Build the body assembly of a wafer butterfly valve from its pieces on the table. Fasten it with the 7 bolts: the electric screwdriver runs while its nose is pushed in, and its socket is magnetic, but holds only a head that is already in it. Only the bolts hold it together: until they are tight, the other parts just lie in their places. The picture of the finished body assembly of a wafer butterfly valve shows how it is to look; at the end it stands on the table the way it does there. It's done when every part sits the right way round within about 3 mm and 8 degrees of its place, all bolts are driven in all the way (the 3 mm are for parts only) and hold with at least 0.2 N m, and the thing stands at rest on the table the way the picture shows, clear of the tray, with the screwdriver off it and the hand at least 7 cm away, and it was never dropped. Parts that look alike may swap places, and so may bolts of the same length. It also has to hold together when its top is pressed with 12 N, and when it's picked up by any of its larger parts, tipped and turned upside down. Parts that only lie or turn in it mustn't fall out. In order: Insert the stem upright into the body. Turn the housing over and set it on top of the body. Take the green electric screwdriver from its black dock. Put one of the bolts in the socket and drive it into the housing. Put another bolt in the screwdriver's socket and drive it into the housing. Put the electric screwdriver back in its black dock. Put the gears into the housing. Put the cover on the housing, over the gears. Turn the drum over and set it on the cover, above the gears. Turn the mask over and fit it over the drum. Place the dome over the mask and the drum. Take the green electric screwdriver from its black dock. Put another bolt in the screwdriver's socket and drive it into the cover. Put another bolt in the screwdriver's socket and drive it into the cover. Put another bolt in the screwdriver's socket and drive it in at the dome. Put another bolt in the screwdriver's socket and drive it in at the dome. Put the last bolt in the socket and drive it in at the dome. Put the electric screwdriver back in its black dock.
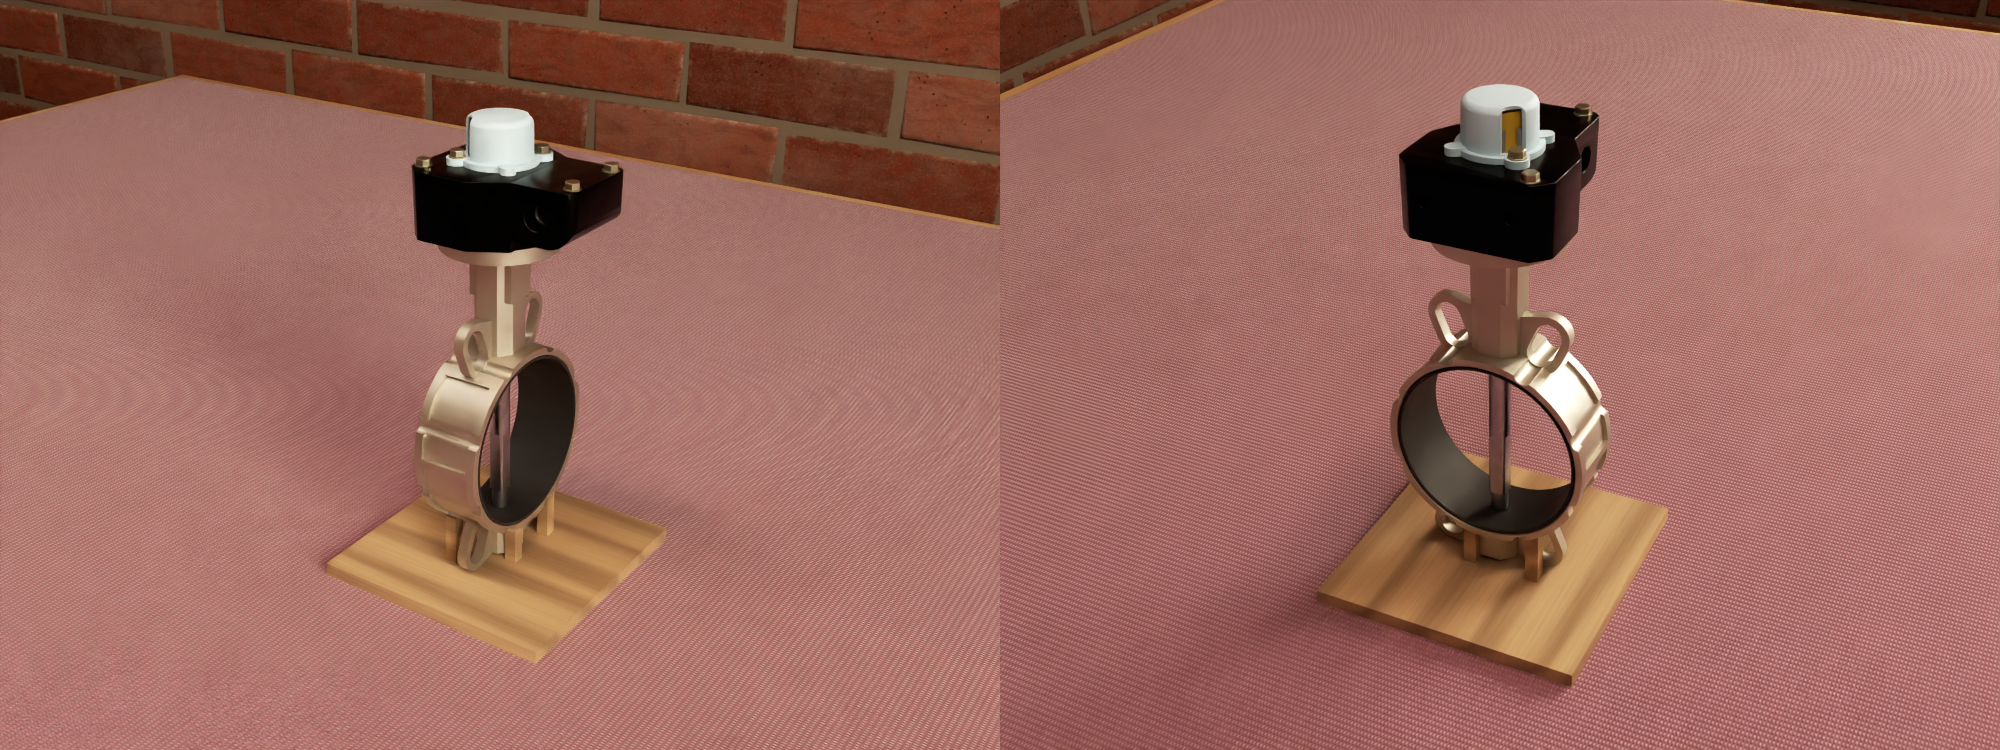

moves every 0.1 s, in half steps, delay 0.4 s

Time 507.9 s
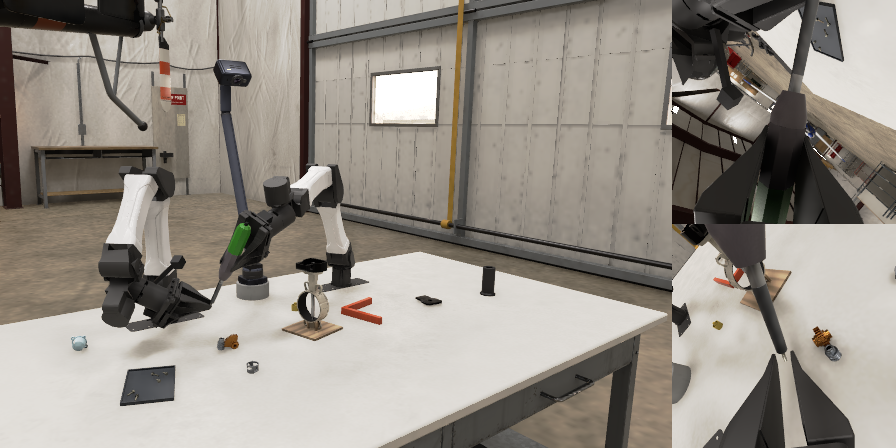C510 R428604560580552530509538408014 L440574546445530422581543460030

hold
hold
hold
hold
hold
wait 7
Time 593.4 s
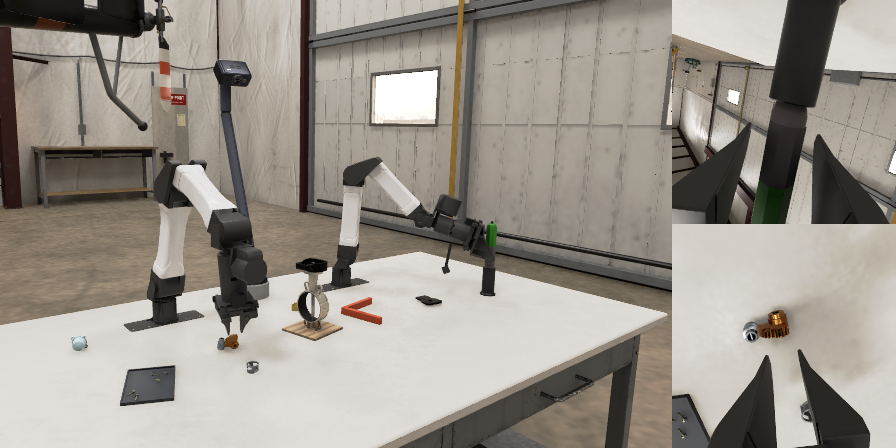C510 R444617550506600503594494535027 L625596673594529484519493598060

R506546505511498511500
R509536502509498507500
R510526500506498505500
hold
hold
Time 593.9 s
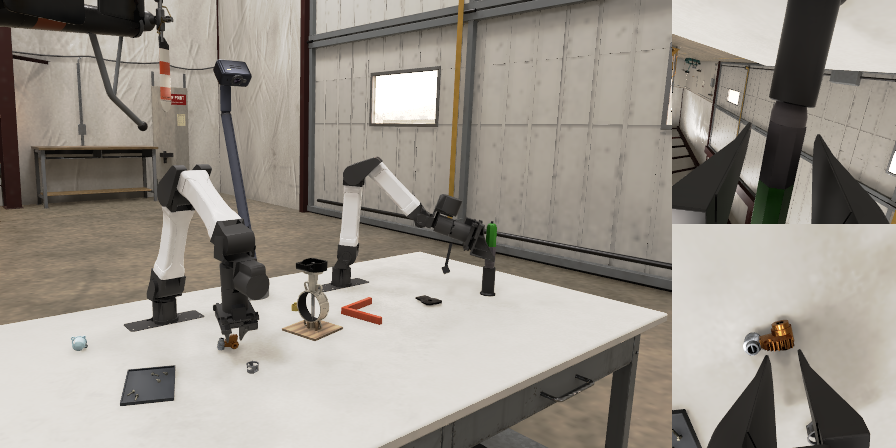C510 R443623552500600510594496534027 L625596673594529484519493598060

hold
hold
hold
hold
hold
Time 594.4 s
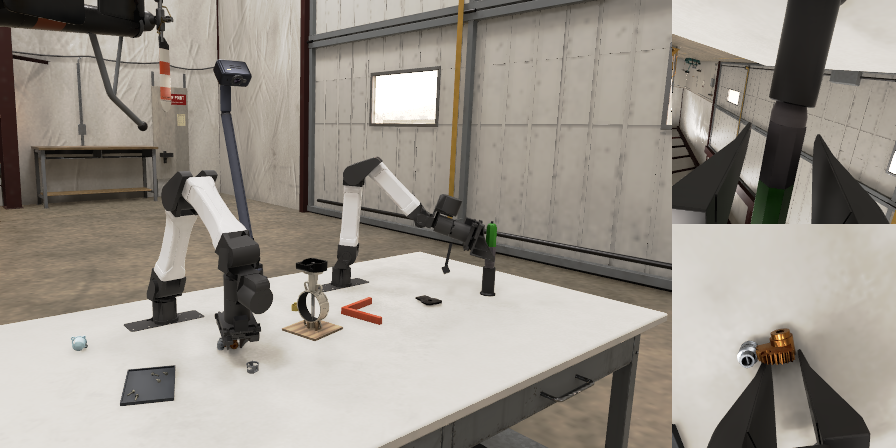C510 R443626552496599514594499534027 L625596673594529484519493598060

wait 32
R510510497
hold
R511510496
R511512496502498501500
hold
hold
hold
hold
hold
hold
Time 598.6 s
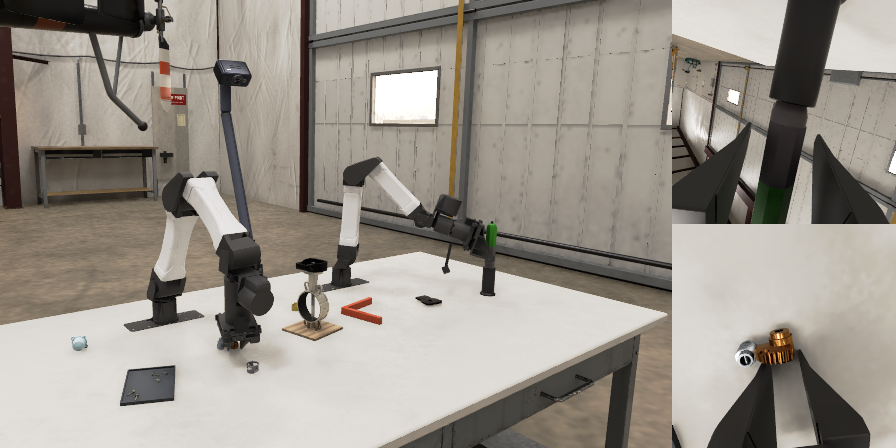C510 R444627552496599514594499535027 L625596673594529484519493598060

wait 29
R511506496500498500481
hold
hold
hold
hold
R511506496500498500495
hold
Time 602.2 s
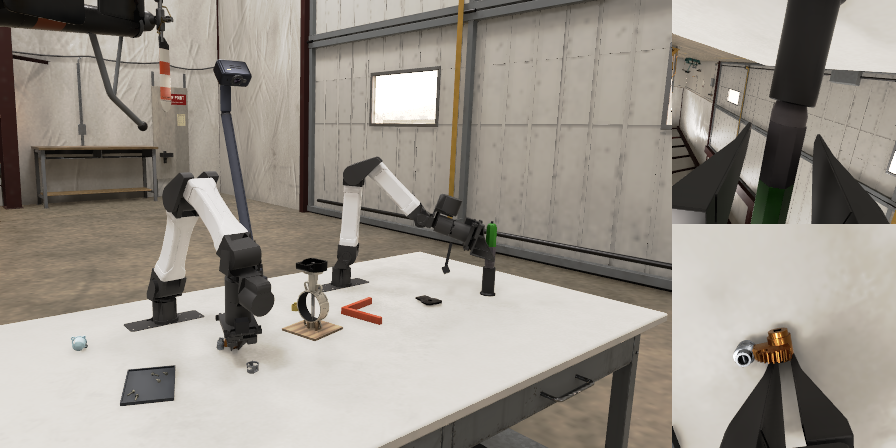C510 R444627552496599515594499535013 L625596673594529484519493598060

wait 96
R508500496498500499500 L496496499500500500500
R505486496497500498500 L487496500
R504468495495498496500 L474494500500502503500
R502450494494496498500 L459490501502504504500
R505426491490494497500 L438484495503508502500
R513398487485490493500 L417478486505512504500
R523376487477484490500 L405478469508520503500
R532362492471476488500 L400484443512530504500
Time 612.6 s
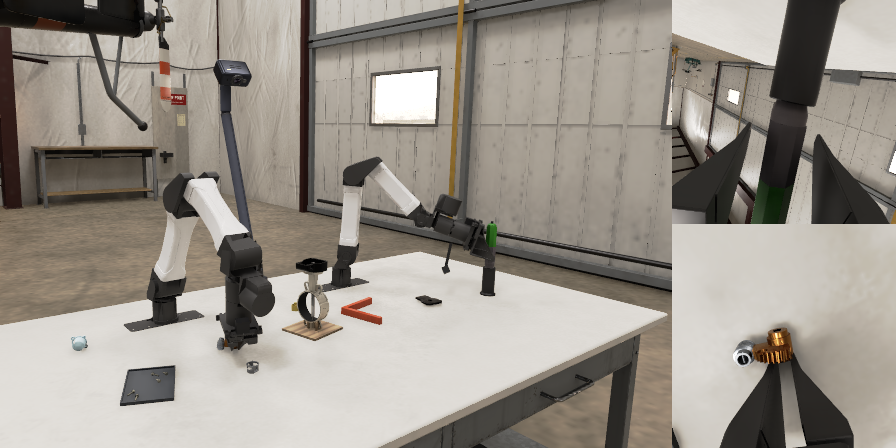C510 R444627552495599515594499535013 L625596673594529484519493598060

R537356498464470487500 L399492419518540504500
R536356505461468488500 L398504403522548504500
R539362508458466485500 L397514397526552505515
R545370504454468482500 L397516402528554504500
R548388504453468479500 L402506404527556501500
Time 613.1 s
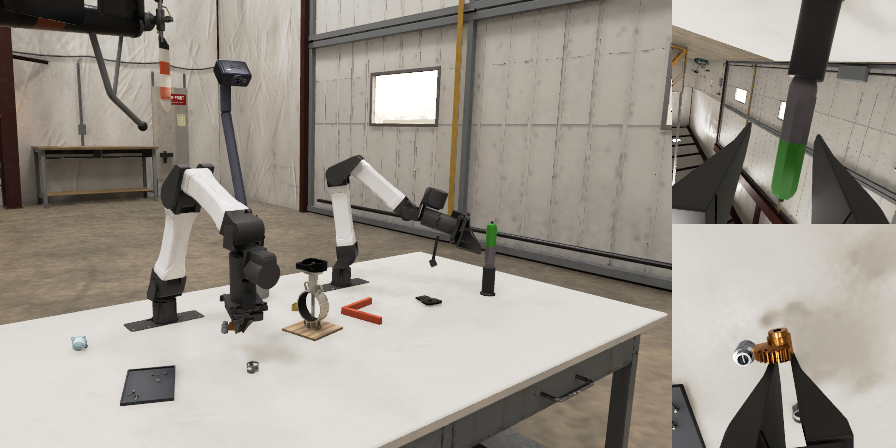C510 R448613549500600505592498540013 L613590669594527479525491597060

R548414507452470480500 L410488404526556495500
R548434510453470479500 L416476402525556491500
R558444507453472476500 L419476402523556490500
R564448506451472472500 L421476400524556488500
R568448507451474469500 L422470404521556486500
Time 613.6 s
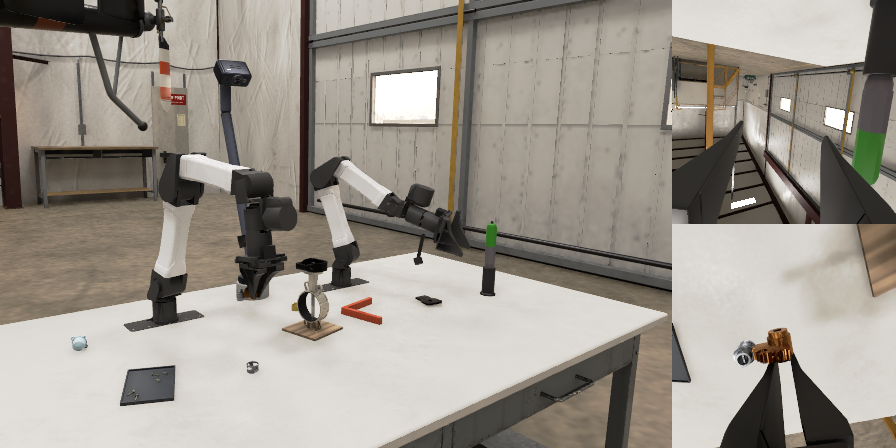C510 R457594551511598484583500556013 L597587651585529456550481584075

R572442508449474465500 L421462406521556483500
R575434511449476461500 L419456409518556481500
R577424515450478456500 L412456411518556481500
R575416521452480455500 L407458418515556481500
R574408525451482452500 L402462424515556481500
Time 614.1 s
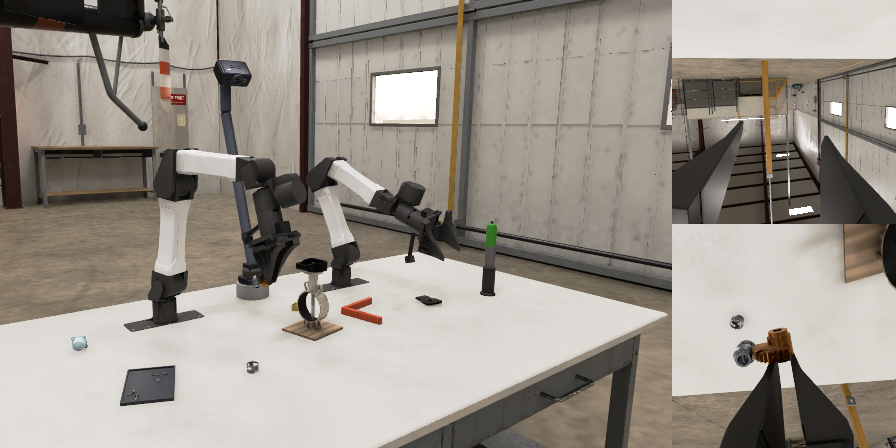C510 R467586556526590466572505569013 L584586634569533436572469562075

R572400531454482449500 L398462433513556480500
R567394537456484448500 L395462439513556480500
R562390541459486445500 L394460441512556479500
R556390546461488442500 L393460445510556477500
R548400550465490440500 L391460451508556476500
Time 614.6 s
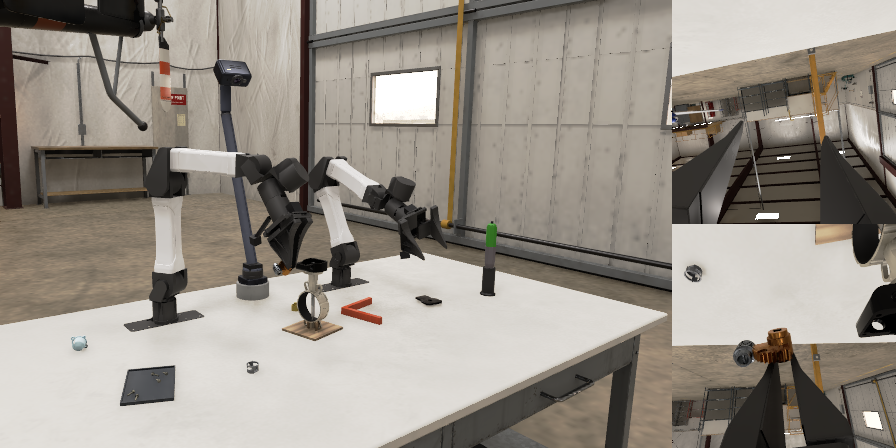C510 R478577562549574453563508578013 L569582619550534420584458535075

R539418553469492438500 L389462457508558476500
R533444556472492435500 L384460463506558476500
R524470557478494434500 L379458467504558475500
R513490558482496435500 L377458473503558477500
R505496552487498439500 L376460474503558477500
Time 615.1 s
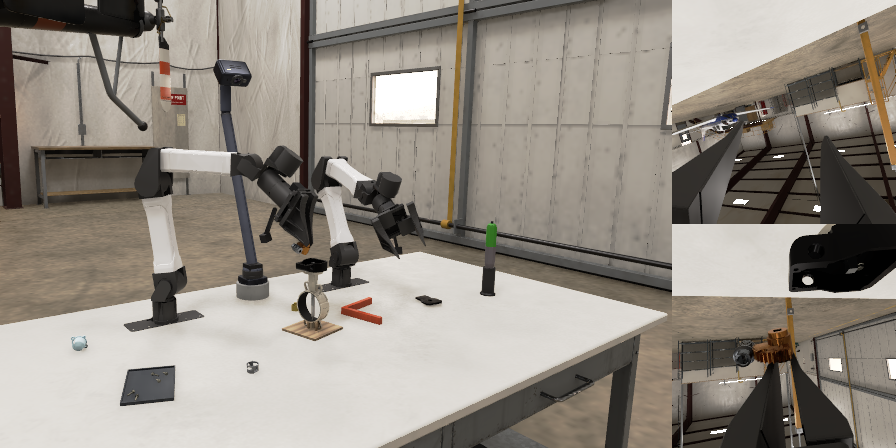C510 R487565573570550449555508583013 L551578608527536411586449505075

R501492538491502443500 L377466473504556478500
R500482520494504449500 L379470469504556478500
R502474504496506459500 L380470465503556477500
R504470495 L383472462502556478500
R504470495499506479500 L384480463502556478500
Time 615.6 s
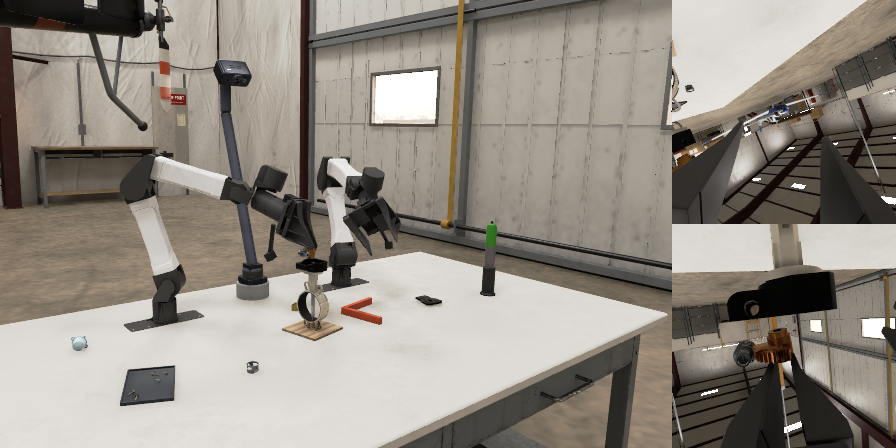C510 R489571585583527451549504587013 L530575602502538407577440477075

L385482469500554480500
L393484478499550482500
L408484484498542483500
L432488490497532488500
L455490493
